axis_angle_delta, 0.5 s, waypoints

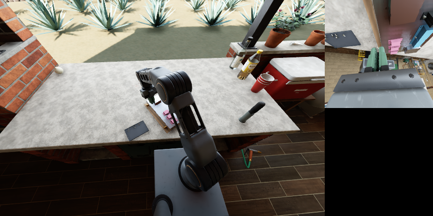R 496 201 136, -32 -20 -93, 53 -85 0, 6. Base. Head -4 54. Camera 13 162 716, 59 -4 -81, -7 -100 0

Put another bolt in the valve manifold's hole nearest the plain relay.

position: 5.2 -4.8 -0.2; rotation: 0.21 -0.16 0.96 44.3; gripper: 0.0
base: 0.0 0.0 0.0
head: -0.1 0.0
